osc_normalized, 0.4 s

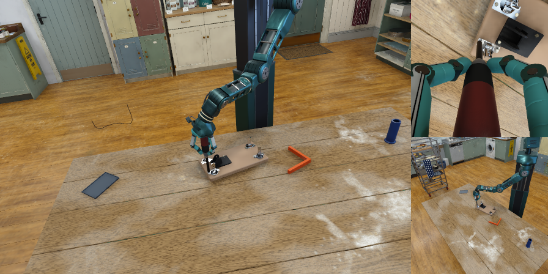R 119 -573 152, -2 -1 -100, 43 90 -2, 24, tips 0 -21 152, 17 10 151, -18 10 152. Base. Camera 897 -1123 870, -67 48 -56, 64 76 -11

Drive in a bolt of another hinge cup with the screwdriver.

[-0.001, -0.004, -0.012, 0.000, 0.000, 0.000, 0.88, 0.000, 0.000, 0.000, 0.000, 0.000, 0.000, 0.000, 0.000, 0.000, 0.000, 0.000, 0.000]
